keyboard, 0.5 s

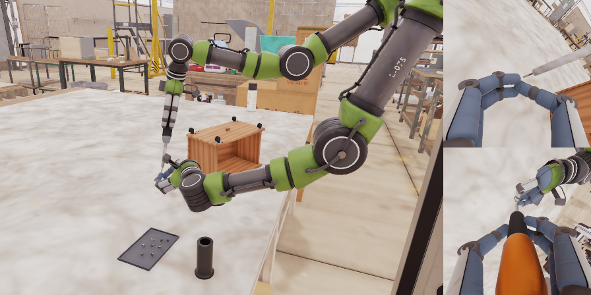R -157 290 956, -11 88 -47, 22 -44 -87, 19, tips 0 -19 144, 12 19 146, -12 15 146. L -165 438 884, -67 41 62, 42 -48 77, 0, tips 0 5 129, 12 -4 130, -12 -4 131. Base. Camera 565, 1 35 94, 100 -4 0

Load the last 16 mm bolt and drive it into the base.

R> d13 r33 w34 i2 x15
